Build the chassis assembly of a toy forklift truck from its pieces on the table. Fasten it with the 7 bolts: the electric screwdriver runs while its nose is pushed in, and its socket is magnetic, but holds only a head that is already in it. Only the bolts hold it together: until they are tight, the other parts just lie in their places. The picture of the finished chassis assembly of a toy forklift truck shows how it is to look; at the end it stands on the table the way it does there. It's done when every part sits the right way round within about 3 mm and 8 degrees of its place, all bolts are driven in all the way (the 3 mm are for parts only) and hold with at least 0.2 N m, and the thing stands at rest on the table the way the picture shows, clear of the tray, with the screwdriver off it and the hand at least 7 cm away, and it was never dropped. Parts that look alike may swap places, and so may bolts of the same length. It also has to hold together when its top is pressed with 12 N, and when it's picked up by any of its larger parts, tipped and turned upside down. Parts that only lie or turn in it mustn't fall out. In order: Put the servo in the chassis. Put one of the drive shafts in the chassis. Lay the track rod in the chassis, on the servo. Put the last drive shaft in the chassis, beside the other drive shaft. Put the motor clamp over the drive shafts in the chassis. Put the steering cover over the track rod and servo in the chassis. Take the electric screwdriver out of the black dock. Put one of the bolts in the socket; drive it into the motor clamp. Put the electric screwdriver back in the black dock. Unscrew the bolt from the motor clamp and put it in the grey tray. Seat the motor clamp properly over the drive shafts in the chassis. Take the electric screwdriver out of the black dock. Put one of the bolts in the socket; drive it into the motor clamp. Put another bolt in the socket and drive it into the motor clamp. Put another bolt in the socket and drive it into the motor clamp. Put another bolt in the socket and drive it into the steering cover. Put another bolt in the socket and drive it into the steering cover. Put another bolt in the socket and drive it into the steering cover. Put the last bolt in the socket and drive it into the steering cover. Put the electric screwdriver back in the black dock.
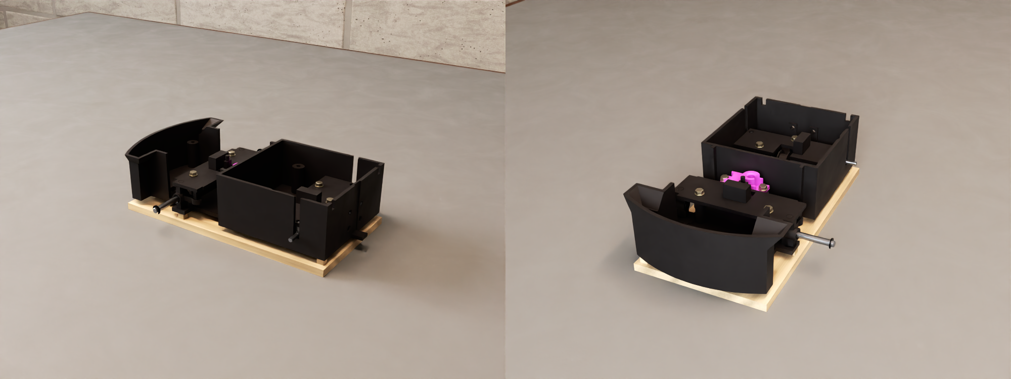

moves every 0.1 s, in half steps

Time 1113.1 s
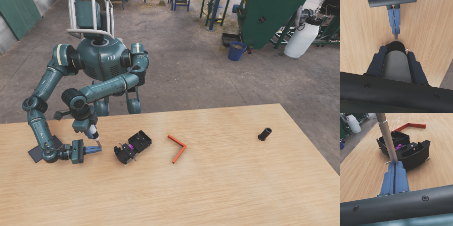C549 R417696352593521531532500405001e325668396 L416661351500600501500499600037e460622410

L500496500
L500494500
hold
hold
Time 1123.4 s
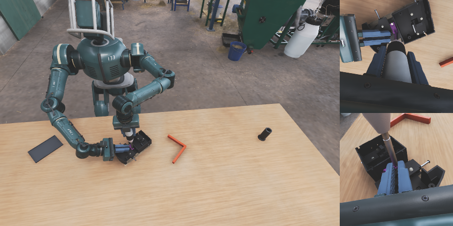C549 R450702357588537530532500405007e351665393 L454674360500600500599500516037e497631420

L498504501
hold
hold
L500500500
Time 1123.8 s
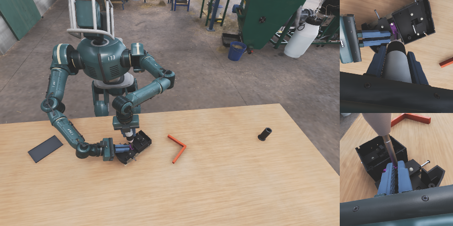C549 R450702357588537530532500405007e351665393 L454675360501600500599499516037e497632420

hold
hold
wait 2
L502500499
hold
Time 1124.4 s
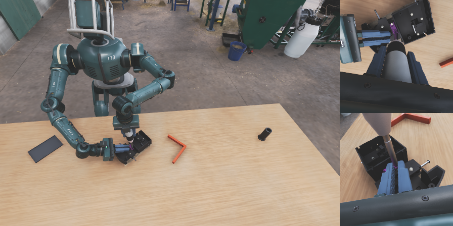C549 R450702357588537530532500405007e351665393 L454675360501600500599499516037e497632420

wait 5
L500502500
L500504500
L500506500
L500508500
hold
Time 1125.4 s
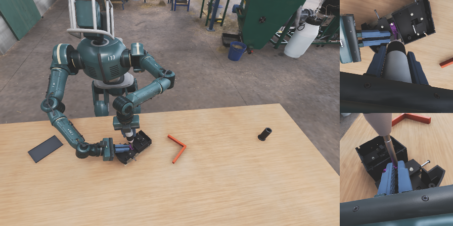C549 R450702357588537530532500405007e351665393 L454675360500600500599500516037e497632420

hold
hold
L500506500
L500508500
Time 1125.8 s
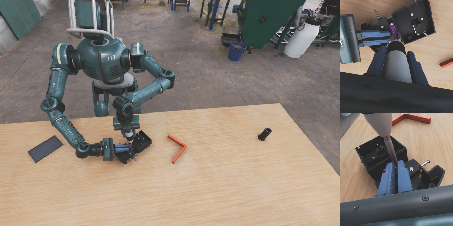C549 R450702357588537530532500405007e351665393 L454675360500600500599500516037e497632420

hold
hold
hold
hold
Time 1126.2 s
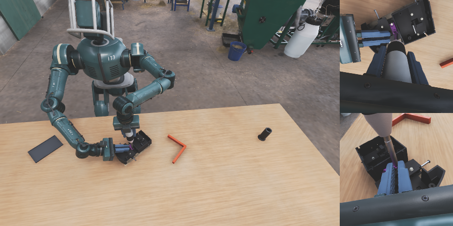C549 R450702357588537530532500405007e351665393 L454675360500600500599500516037e497632420

hold
L500508500
hold
hold
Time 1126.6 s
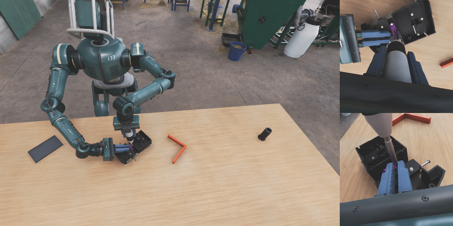C549 R450702357588537530532500405007e351665393 L454675360500600500599500516037e497632420

hold
hold
hold
hold
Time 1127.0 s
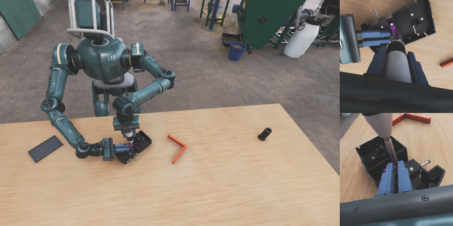C549 R450702357588537530532500405007e351665393 L454675360501600500599499516037e497632420

hold
Le501522497
hold
L500508500
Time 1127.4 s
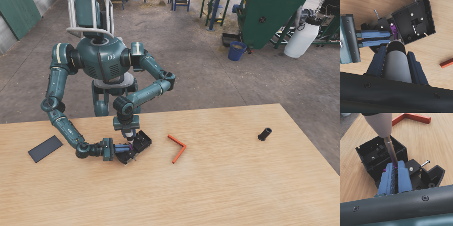C549 R450702357588537530532500405007e351665393 L454675360500600500599500516037e497635420

hold
hold
hold
L500508500
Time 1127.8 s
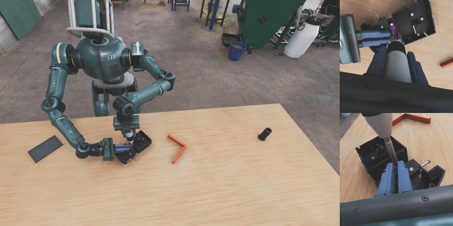C549 R450702357588537530532500405007e351665393 L454676360500600500599500516037e497635420

hold
hold
hold
hold
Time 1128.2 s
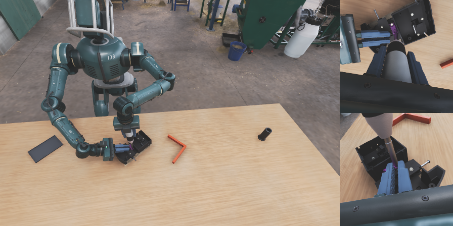C549 R450702357588537530532500405007e351665393 L454676360500600500599500516037e497635420

hold
hold
L500508500
hold
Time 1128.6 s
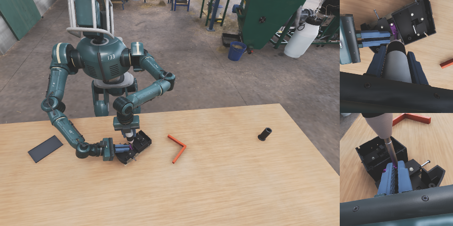C549 R450702357588537530532500405007e351665393 L454676360500600500599500516037e497635420

hold
hold
hold
hold
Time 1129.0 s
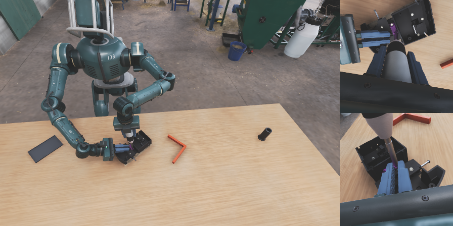C549 R450702357588537530532500405007e351665393 L454676360500600500599500516037e498635420

hold
hold
L500508500
hold
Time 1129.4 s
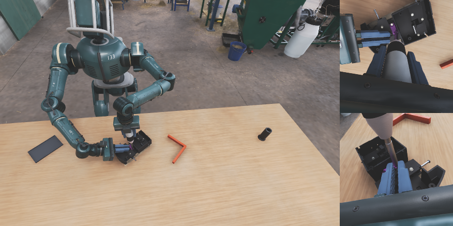C549 R450702357588537530532500405007e351665393 L454676360500600500599500516037e497635420

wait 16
L500506500
L500504500
L500500500
L500498500
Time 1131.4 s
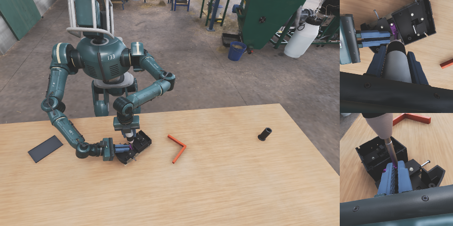C549 R450702357588537530532500405007e351665393 L454676360500600500599500516037e497635420

L500498500
L499496498
L500494500
L500490500
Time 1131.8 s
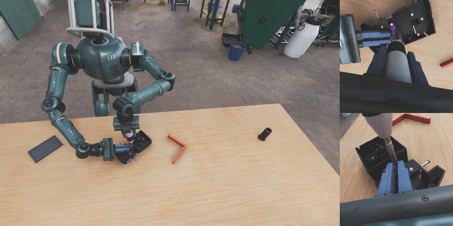C549 R450702357588537530532500405007e351665393 L454676360500600500599500516037e497635420

L500488500
hold
hold
hold
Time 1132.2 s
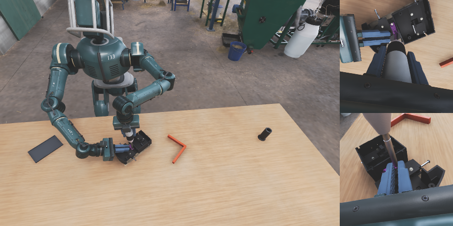C549 R450702357588537530532500405007e351665393 L454674360500600500599500516037e497634420

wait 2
L500496500
L500490500
L500486500
L500484500
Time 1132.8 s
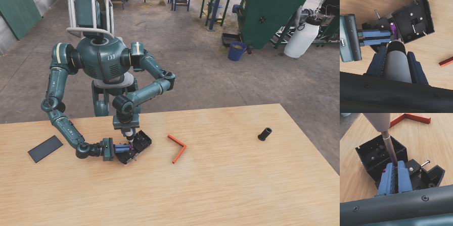C549 R450702357588537530532500405007e351665393 L454673360500600500599500516037e497633420

L500486500
hold
hold
hold
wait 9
